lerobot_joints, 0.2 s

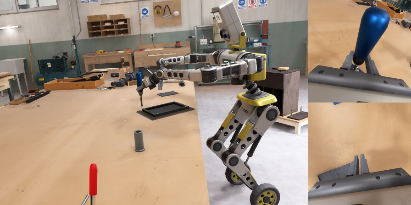R joints 76 74 -75 85 -75 76 -88, 474 -397 74, 19 35 -92, 97 7 23, 7. L joints 85 8 -84 56 -98 32 1, 678 -84 158, 59 -63 -50, -73 -68 0, 34. Torso joints 288. Base. Camera 937 1622 521, -19 -95 -26, -97 22 -8
{"right_j1.pos": 75.9, "right_j2.pos": 74.4, "right_j3.pos": -75.2, "right_j4.pos": 85.4, "right_j5.pos": -75.0, "right_j6.pos": 76.1, "right_j7.pos": -87.8, "right_grip.pos": 6, "left_j1.pos": 85.0, "left_j2.pos": 8.4, "left_j3.pos": -84.1, "left_j4.pos": 56.4, "left_j5.pos": -98.4, "left_j6.pos": 31.5, "left_j7.pos": 1.4, "left_grip.pos": 31, "t1.pos": 288.2, "forward.pos": 0.0, "left.pos": 0.0, "turn_left.pos": 0.0}

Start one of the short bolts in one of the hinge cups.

{"right_j1.pos": 77.1, "right_j2.pos": 76.0, "right_j3.pos": -75.6, "right_j4.pos": 83.7, "right_j5.pos": -83.4, "right_j6.pos": 79.4, "right_j7.pos": -91.6, "right_grip.pos": 8, "left_j1.pos": 85.1, "left_j2.pos": 8.6, "left_j3.pos": -84.1, "left_j4.pos": 56.7, "left_j5.pos": -98.6, "left_j6.pos": 31.5, "left_j7.pos": 1.8, "left_grip.pos": 22, "t1.pos": 288.3, "forward.pos": -0.1, "left.pos": -0.1, "turn_left.pos": 0.0}
